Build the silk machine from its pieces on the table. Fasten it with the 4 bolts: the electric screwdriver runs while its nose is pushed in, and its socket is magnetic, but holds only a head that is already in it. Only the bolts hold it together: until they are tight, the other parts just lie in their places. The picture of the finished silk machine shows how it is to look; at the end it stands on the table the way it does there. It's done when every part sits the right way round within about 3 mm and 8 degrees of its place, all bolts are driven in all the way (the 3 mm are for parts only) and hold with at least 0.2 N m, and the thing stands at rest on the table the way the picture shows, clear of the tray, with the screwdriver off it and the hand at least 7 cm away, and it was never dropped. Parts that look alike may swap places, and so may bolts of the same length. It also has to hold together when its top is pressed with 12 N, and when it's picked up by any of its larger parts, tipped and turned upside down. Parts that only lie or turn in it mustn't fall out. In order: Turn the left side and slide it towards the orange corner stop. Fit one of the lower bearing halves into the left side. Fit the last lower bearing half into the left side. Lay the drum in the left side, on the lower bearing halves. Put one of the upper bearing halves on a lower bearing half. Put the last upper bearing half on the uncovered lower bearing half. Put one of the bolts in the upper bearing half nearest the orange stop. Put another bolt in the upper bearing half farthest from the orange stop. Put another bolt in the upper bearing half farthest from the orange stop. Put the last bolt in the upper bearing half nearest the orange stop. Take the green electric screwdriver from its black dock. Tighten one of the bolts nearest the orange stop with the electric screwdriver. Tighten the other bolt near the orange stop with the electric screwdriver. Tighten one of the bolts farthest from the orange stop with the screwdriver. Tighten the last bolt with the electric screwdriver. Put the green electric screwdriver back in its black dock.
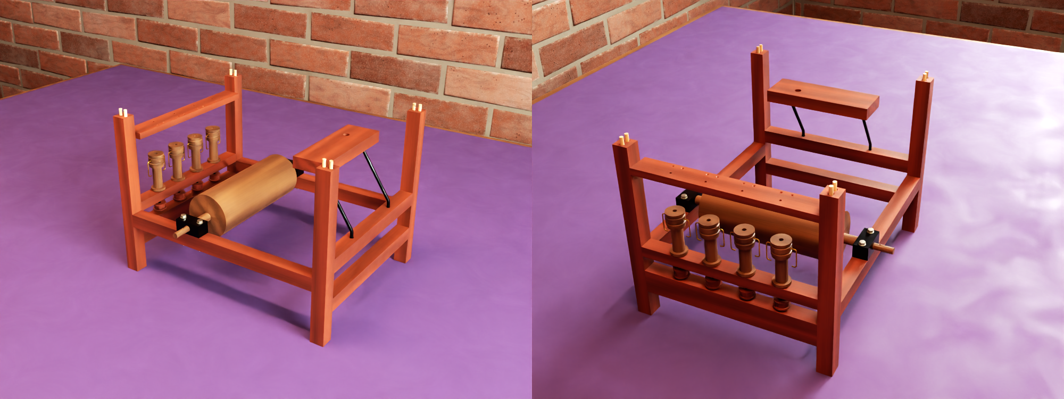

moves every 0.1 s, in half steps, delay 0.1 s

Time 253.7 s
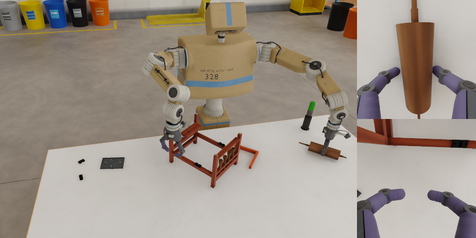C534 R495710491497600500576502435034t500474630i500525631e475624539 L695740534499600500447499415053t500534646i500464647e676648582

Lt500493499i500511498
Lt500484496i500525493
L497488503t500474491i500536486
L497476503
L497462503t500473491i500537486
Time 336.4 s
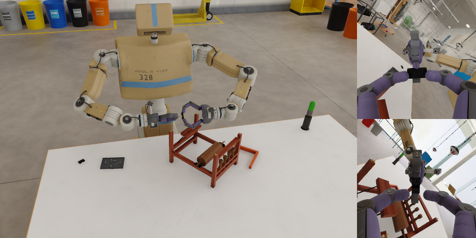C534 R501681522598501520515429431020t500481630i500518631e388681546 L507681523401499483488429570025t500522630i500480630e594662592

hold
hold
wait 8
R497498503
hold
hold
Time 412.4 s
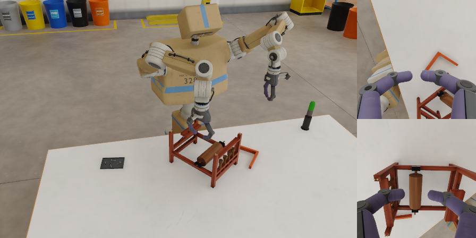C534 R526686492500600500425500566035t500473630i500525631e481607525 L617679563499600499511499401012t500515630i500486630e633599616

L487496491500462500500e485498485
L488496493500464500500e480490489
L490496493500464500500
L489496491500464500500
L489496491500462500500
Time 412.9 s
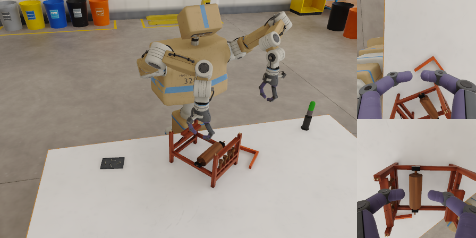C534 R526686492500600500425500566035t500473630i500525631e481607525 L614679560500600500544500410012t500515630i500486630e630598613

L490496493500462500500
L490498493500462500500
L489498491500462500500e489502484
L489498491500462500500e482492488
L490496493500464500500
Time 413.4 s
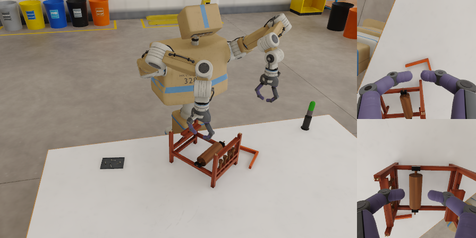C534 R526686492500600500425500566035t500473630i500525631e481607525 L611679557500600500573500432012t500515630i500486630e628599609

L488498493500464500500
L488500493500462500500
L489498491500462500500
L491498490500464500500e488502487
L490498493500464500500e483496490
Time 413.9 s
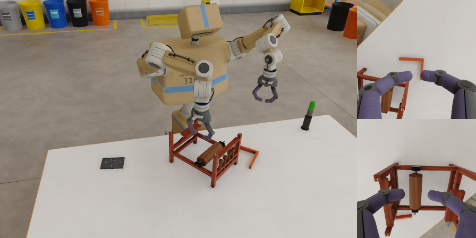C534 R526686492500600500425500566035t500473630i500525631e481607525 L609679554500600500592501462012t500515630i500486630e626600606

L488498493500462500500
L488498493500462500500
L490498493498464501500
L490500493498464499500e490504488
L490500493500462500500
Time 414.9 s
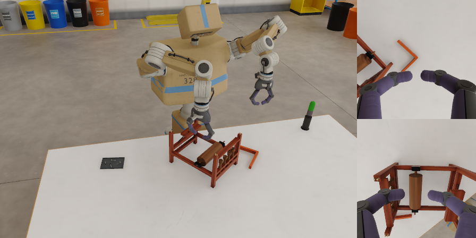C534 R526686492500600500425500566035t500473630i500525631e481607525 L603680548500600500595500531012t500515630i500486630e620600601

L489502491500464500500e484502488
L490502493500462500500
L490500493498462501500e487502491
L490502494498462501500
L490502494500464500500
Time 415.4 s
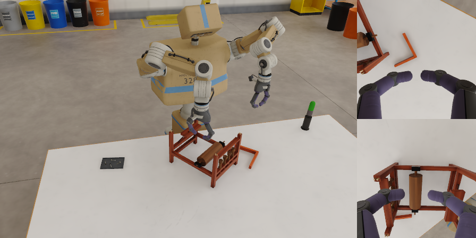C534 R526686492500600500425500566035t500473630i500525631e481607525 L601681545500600500578500562012t500515630i500486630e617601598

L492504494500464500500
L492504492500464500500e484504488
L490504493500464500500
L490504494500464500500
L493508496500464500500
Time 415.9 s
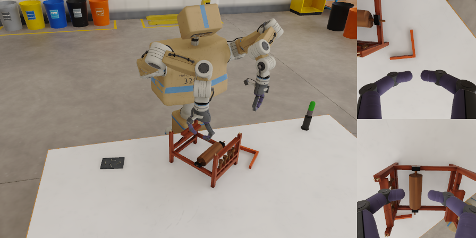C534 R526686492500600500425500566035t500473630i500525631e481607525 L599682542500600500552500585012t500515630i500486630e615602596

L495510497500466500500
L498514499498474501500
L501516502498486501500
L499510504500494500500
hold
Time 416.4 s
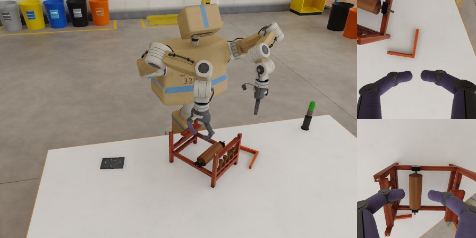C534 R526686492500600500425500566035t500473630i500525631e481607525 L598686541499600500531500595012t500515630i500486630e616606593

hold
hold
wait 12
B500499499
B500494493
B499485483
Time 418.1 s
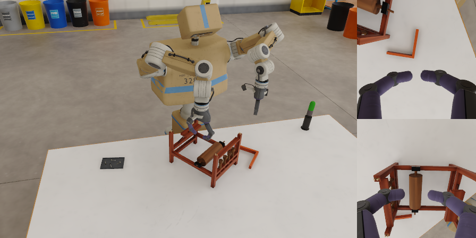C534 R525686492500600500425500566035t500473630i500525631e481607525 L598686541499600500531500595012t500515630i500486630e616606593

B497475473
B496466463
B496459454
B495451446
B493444438
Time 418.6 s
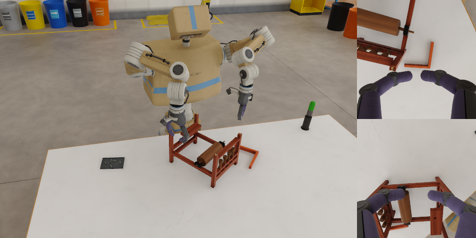C534 R496686487500600500433500574035t500473630i500525631e455607525 L574686527499600500542500591012t500515630i500486630e597606577

B492439432
B491435428
B491433426
B491432424
B491433425
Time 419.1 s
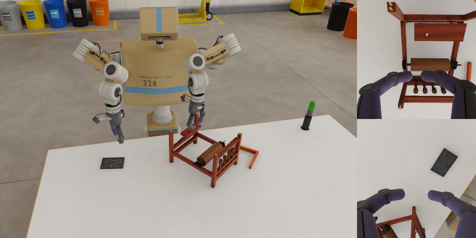C534 R430686489500600500454500589035t500473630i500525631e401607536 L515686508500600501563500577012t500515630i500486630e551606550

B491435428
B491438432
B492442436
B493447441
B495455449
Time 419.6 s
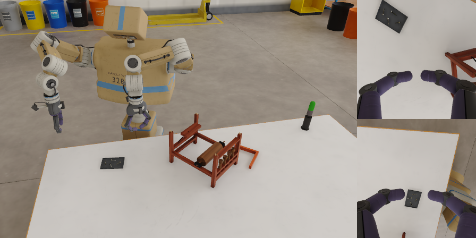C534 R365686509500600500479500598035t500473630i500525631e349607562 L452686505500600501582500558012t500515630i500486630e498606536

B496464460
B497472470
B498481480
B499490489
hold
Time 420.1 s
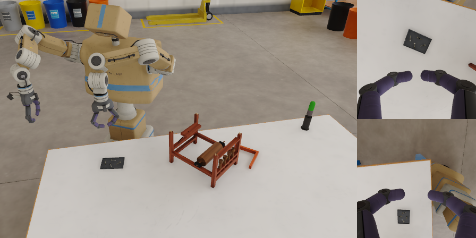C534 R333686526500600500493500600035t500473630i500525631e326607581 L419686510500600501589500546012t500515630i500486630e469606534

hold
hold
hold
hold
hold
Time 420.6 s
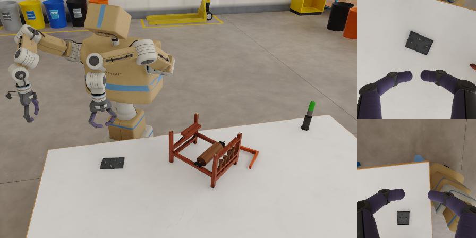C534 R332686527500600500494500600035t500473630i500525631e324607582 L418686510500600501589500545012t500515630i500486630e467606534

hold
hold
hold
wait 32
L502506501
L502524501
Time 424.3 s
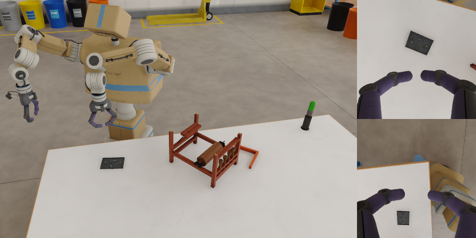C534 R332686527500600500494500600035t500473630i500525631e325607582 L418686510500600501589500545012t500515630i500486630e467606534

L502548501e496524487
L502570499
L502588499
L504596499
L506598500
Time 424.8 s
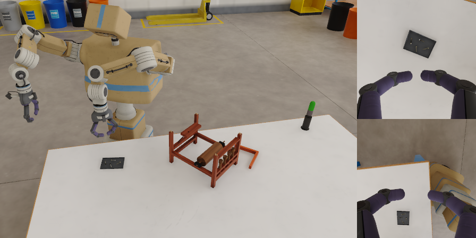C534 R332686527500600500494500600035t500473630i500525631e325607582 L418702509500600501589499545012t500515630i500486630e467615530

L504598501498498501500e488562480
L502596501
L500596500
L498586501
L499568502
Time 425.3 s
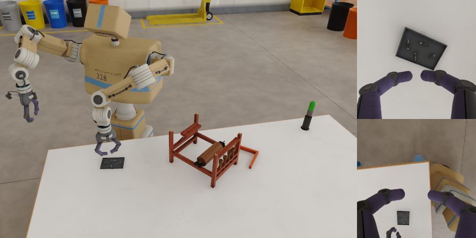C534 R332686527500600500494500600035t500473630i500525631e325607582 L418729509501600501589499546012t500515630i500486630e464632524

L501542504
L503520503
L501502504
hold
hold
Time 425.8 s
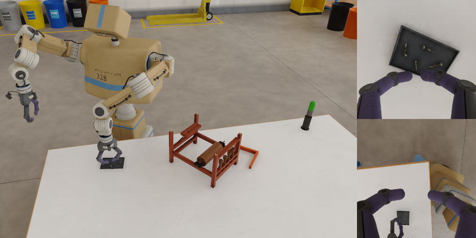C534 R332686527500600500494500600035t500473630i500525631e325607582 L418740509500600501589500546012t500515630i500486630e462640524

hold
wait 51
L501510502e490506503
L499528504
L499530504498500501500
L501522504
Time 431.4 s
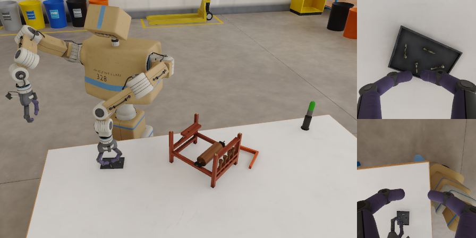C534 R332686527500600500494500600035t500473630i500525631e325608582 L418743509500600500589500546012t500515630i500486630e461641524

L503512503
hold
hold
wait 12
L502498501
L502500501502500499500e500516500
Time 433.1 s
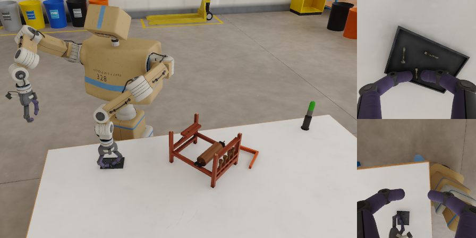C534 R332686527500600500494500600035t500473630i500525631e325608582 L418747510500600500589500546012t500515630i500486630e460644524

L502502501
hold
L501498502
L502496501
hold
hold
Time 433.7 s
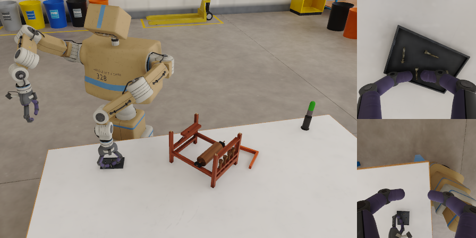C534 R332686527500600500494500600035t500473630i500525631e325607582 L418747509500600501589500546012t500515630i500486630e461646524

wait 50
L501500502
L501502502t500494500i500505500
hold
hold
Lt500497500i500504500
Lt500497501i500504501
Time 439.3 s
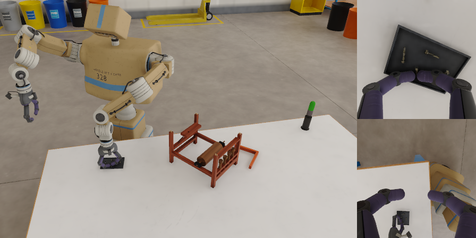C534 R332686527500600500494500600035t500473630i500525631e325607582 L418747509500600500589500546002t500509630i500491630e461646524

Li500504501
Lt500501500i500500501
Lt500500499i500503498
L503500503t500499498i500504497
L503496503t500497498i500505497
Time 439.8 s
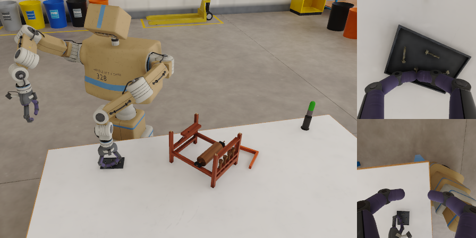C534 R332686527500600500494500600035t500473630i500525631e325607582 L417747509500600500589500546000t500508629i500493630e461646524

L503488503i500504498
L503482503
L502478501t500497498i500505497
L502472501t500496498i500506497
L502474501i500507496
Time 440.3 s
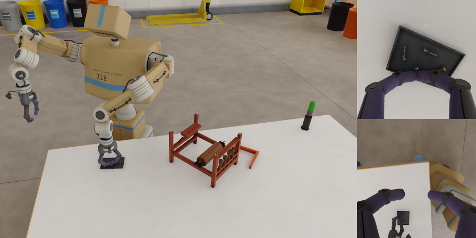C534 R332686527500600500494500600035t500473630i500525631e325607582 L418744509500600500589500546000t500507629i500494630e462644523

hold
L501494502
hold
hold
hold
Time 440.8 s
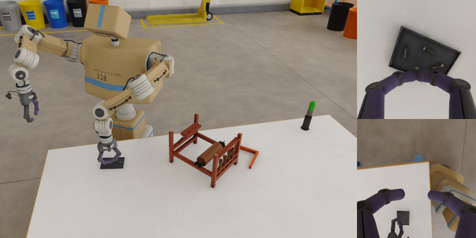C534 R332686527500600500494500600035t500473630i500525631e325607582 L418741509500600501589500546000t500507629i500494630e462642523

hold
Lt500498499i500505498
Li500504498
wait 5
L503490503499498504500
L503478503498494509500
R503496503 L505466505501488516500
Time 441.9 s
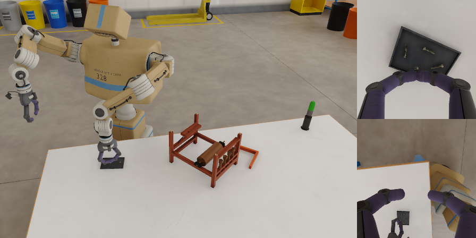C534 R332686527500600500494500600035t500473630i500525631e325607582 L418741509499600500588501547000t500507629i500494630e463641523

L509460504501484525500
L513452501502480529500
L513452501504480530500i500504498
L511452501507480531500e587492498
Re505504495 L511450503507480531500
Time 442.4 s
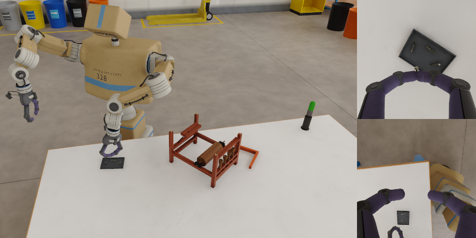C534 R332686527500600500494500600035t500473630i500525631e325607582 L419730510477597499578519560000t500507629i500494630e484638520

L511450503509480531500t500497499
L511452503511480530500
L509448502511480530500
L510452506511482530500t500498499i500504497e572508521
L512452505511484532500
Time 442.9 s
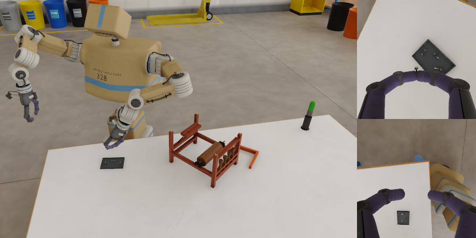C534 R332685527500600500494500600035t500473630i500525631e325607582 L422717510451587499557533575000t500506630i500494630e507638523

L511452503513484532500
L511452503515484531500
L511454503515484531500
L511456503515486531500
L510454506517488532500
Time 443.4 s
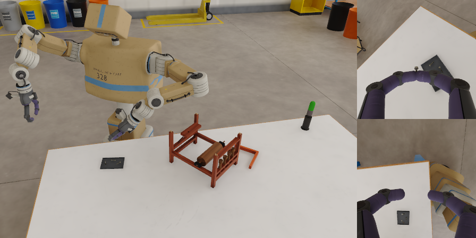C534 R332686527500600500494500600035t500473630i500525631e325607582 L425704510428569498534537587000t500506629i500494630e526642532

L507452504517488531500i500505497
L507452504517488531500
L507452504519490532500
L509450504519492532500
L509450504519492532500
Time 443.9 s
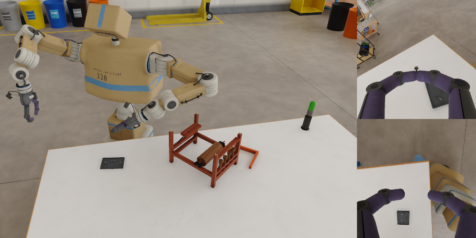C534 R332686527500600500494500600035t500473630i500525631e325607582 L427691510411546499513529595000t500506629i500495630e537647541

L508452506519492532500
L508454506519494532500
L507452504521496531500
L509452504521498531500
L509454504519498532500
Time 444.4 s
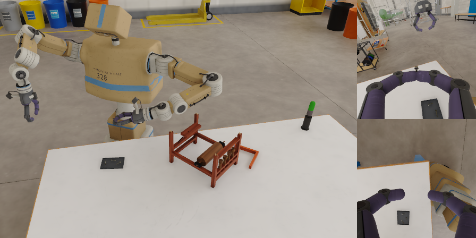C534 R332685527500600500494500600035t500473630i500525631e325607582 L430678511402519498501513599000t500506629i500495630e543651547

L507474502515498525500
L504500501511500516500
L502508501
hold
hold
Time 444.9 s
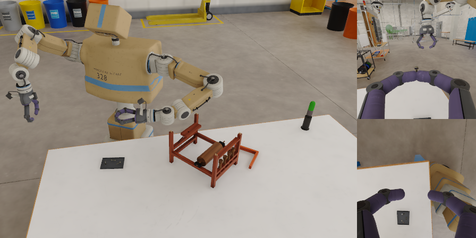C534 R332686527500600500494500600035t500473630i500525631e325607582 L432673511400501499499500600000t500506629i500495630e544653549

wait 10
B500500501
B501503507
B502508517
B503514528
B504519539
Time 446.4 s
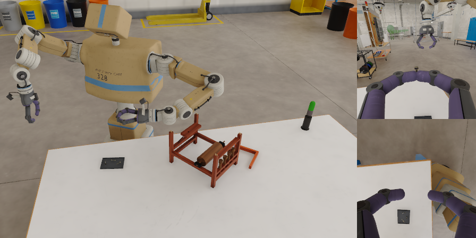C534 R336686524500600500491500600035t500473630i500525631e327607578 L435673510400501496496500600000t500506629i500495630e547654551

B505524549
B506528557
L501498504 B507531565
B507534570
B507536574
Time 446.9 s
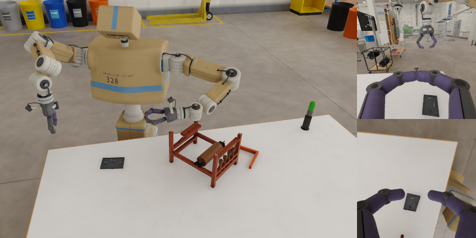C534 R369686502500600500472500596035t500473630i500525631e350607554 L469673509403501477477500597000t500506629i500495630e571653571

B507538578
B507538578
B507537576
B507536575
B507534570
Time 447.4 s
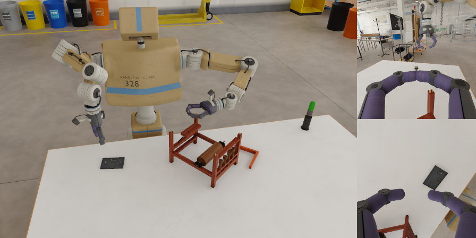C534 R424685484500600500446500584035t500473630i500525631e390607528 L518674519413501450450500587000t500506629i500495630e597653607

B506530563
B505527556
B505523547
B504517536
B503512525
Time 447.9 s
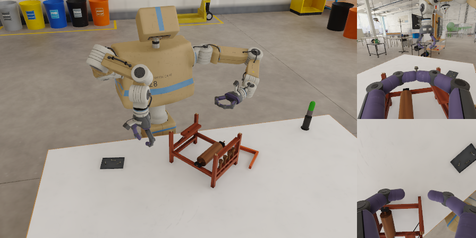C534 R469685481500600500428500570035t500473630i500525631e426607516 L553674536427500432432500573000t500506629i500495630e610653640

B501506512
hold
hold
hold
hold
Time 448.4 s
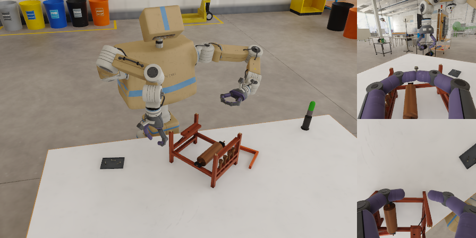C534 R478686482500600500425500566035t500473630i500525631e434607515 L559673541430501429429501570000t500506629i500495630e612654647

hold
hold
hold
hold
hold
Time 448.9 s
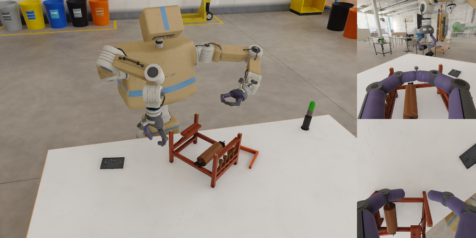C534 R478686482500600500425500566035t500473630i500525631e434607515 L560674541430501429429500570000t500506629i500495630e612654647

hold
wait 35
L498506499
L498522492
L498542486
L498562478
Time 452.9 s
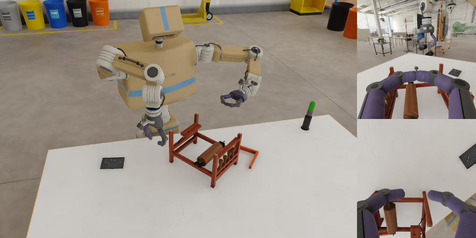C534 R478685482500600500425500566035t500473630i500525631e434607515 L560676540430501429429500570000t500506629i500495630e612655645

L497578474
L496586472
L496586472500498500500
L497586474
L497584476e480550450
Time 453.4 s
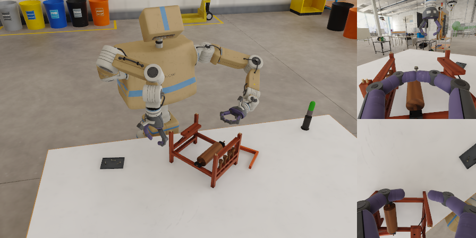C534 R478686482500600500425500566035t500473630i500525631e434607515 L560697532430500429429500570000t500506629i500495630e610666634

L498582478500498500500
L498568486
L498554494
L499532498
hold
